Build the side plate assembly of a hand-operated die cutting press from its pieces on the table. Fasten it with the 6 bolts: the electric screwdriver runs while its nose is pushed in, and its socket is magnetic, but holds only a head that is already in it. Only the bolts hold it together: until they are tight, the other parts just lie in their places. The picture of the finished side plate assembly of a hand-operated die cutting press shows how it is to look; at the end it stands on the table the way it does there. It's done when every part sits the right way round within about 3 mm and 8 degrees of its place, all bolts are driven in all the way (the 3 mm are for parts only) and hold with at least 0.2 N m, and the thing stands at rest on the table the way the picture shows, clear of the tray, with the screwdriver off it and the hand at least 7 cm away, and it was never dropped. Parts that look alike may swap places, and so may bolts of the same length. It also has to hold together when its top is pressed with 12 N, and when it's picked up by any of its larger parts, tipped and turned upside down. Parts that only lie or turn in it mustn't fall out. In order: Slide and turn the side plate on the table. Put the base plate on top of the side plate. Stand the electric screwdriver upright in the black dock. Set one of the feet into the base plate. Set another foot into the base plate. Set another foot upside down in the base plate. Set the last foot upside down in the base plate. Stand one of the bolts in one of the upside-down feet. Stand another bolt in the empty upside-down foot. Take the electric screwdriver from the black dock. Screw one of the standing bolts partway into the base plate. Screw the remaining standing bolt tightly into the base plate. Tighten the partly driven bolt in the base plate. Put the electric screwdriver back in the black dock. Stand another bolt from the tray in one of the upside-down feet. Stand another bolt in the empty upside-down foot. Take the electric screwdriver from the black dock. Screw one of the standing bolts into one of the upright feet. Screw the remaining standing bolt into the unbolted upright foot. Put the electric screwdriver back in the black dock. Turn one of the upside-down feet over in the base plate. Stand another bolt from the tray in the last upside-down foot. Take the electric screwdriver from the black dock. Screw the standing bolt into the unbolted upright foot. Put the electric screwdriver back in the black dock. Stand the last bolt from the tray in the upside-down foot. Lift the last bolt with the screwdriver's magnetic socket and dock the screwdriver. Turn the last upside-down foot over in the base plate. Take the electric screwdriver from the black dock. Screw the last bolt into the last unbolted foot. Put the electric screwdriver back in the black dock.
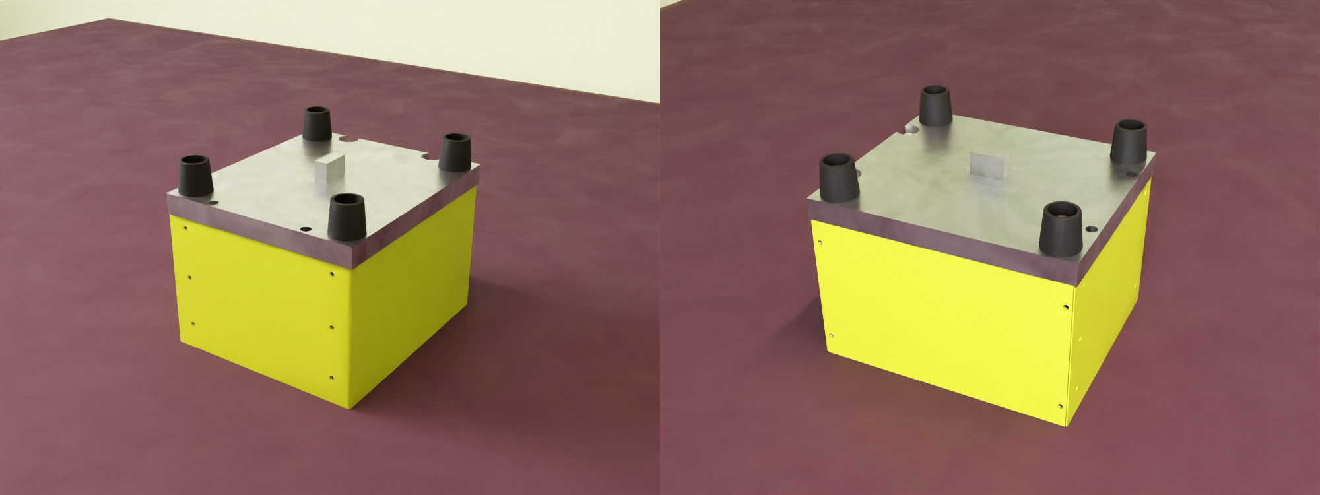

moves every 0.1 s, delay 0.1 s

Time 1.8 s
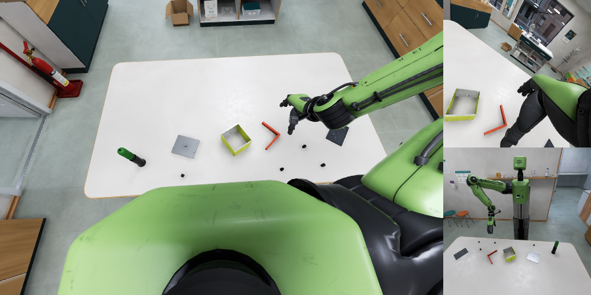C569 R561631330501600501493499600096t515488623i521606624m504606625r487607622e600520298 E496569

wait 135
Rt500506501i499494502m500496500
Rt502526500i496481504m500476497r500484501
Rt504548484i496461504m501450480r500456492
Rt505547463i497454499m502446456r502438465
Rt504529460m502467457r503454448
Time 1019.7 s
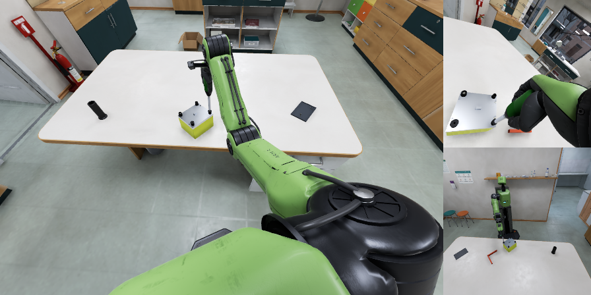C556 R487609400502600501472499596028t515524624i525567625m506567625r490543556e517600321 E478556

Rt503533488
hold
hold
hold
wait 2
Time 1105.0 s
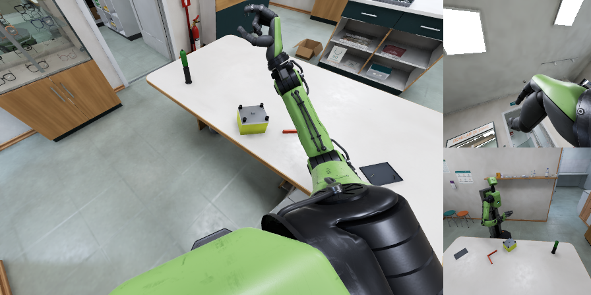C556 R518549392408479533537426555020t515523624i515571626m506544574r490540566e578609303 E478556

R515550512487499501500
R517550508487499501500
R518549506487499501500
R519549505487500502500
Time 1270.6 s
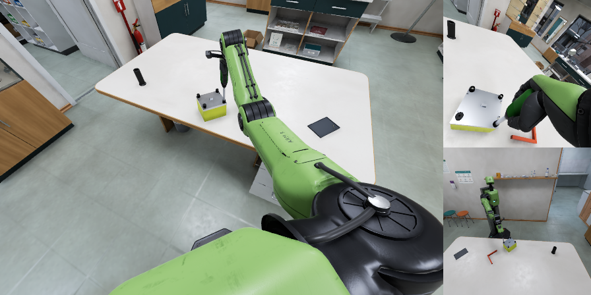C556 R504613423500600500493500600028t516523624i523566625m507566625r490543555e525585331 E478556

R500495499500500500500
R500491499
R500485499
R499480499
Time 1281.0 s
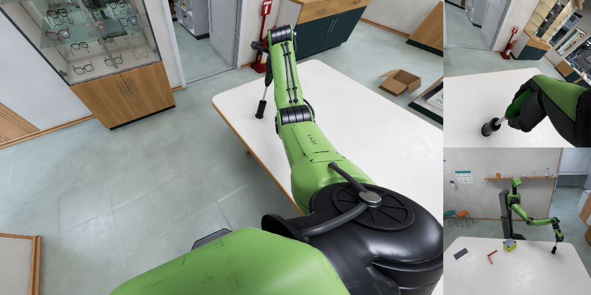C556 R555610420500600500544500590028t515524624i523566625m506567625r490543555e552588329 E478556

hold
hold
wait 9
R500500500
R501503500
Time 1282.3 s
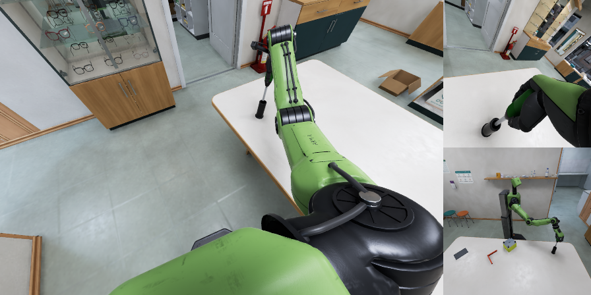C556 R555610420500600500544500590028t515524624i523566625m506567625r490543555e552588329 E478556

R501509500
R501514499
R499520498
R499525497501500499500
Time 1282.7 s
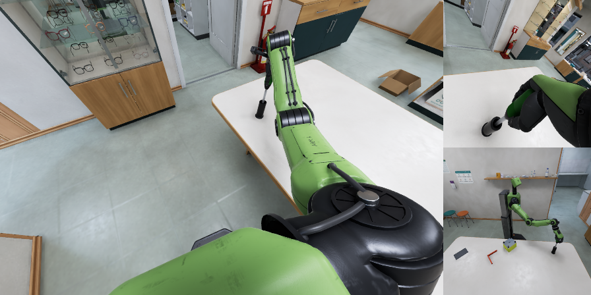C556 R556615420500600500545500590028t515524624i523566625m506567625r490543555e552590328 E478556

R499529498
R500530500500500500500
R500528500
R500524500500499500500
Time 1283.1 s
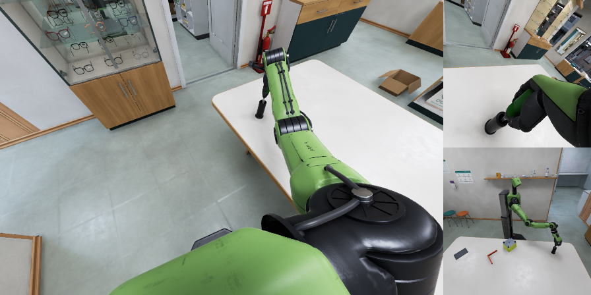C556 R556628419501600500544500590028t515524624i523566625m506567625r490543555e552595325 E478556

R500517499
R500512499
R500507499
R499503500
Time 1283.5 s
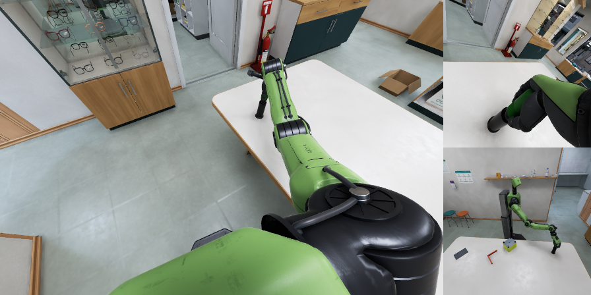C556 R556636419501600500544500590028t515524624i523566625m506567625r490543555e552598324 E478556

hold
hold
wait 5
R500500500
R500501500
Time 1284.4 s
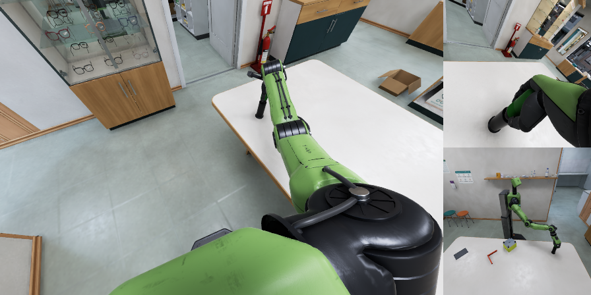C556 R556637420501600500543499590028t515524624i523566625m506567625r490543555e552598323 E478556

R499501500
R499502500
hold
R499501500500500500500
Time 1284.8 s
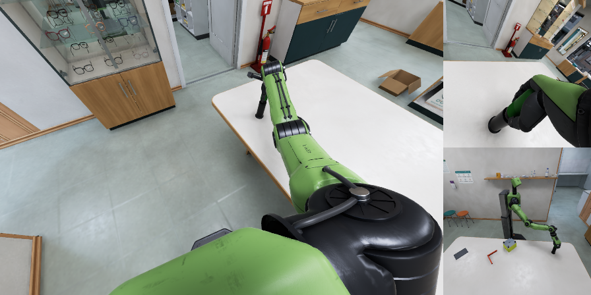C556 R556637420501600500543499590028t515524624i523566625m507567625r490543555e552598324 E478556

hold
Rt504533488i498484495
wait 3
R500502500t502519495i498491498m500492497
Rt500502500i500499500m500499500
Rt500499500i500501500m500501500
Rt500498500i500502500m500502500
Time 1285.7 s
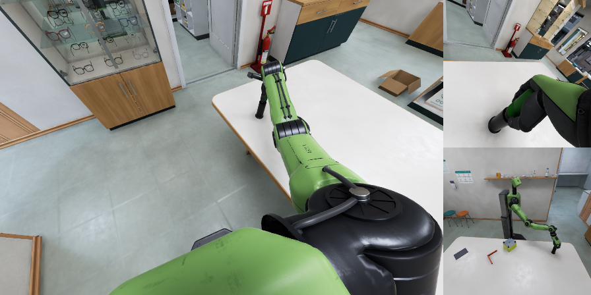C556 R556638420501600501543499590031t515522624i524568625m506568626r490543555e552598324 E478556

Rt500497500i500503500m500503500
R499502500t500494500i500507500m500508500r500499502
Rt500494500i500508500m500509500r500499505
Rt500497500i500505500m500506500r500499506
Rm500502500r500499505
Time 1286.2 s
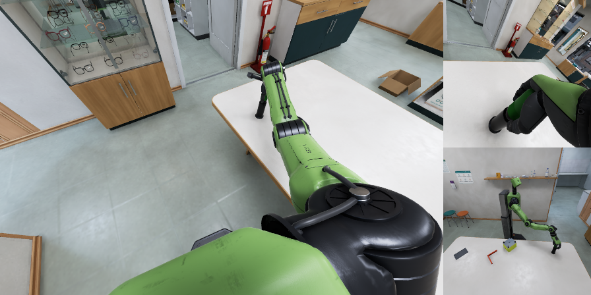C556 R556638420500600501543499590046t515516624i524576625m507577626r490542559e552598324 E478556

Rt500501500r500499505
Rt500494500i500507500m500506500r500499504
Rt500490500i500511500m500510500
hold
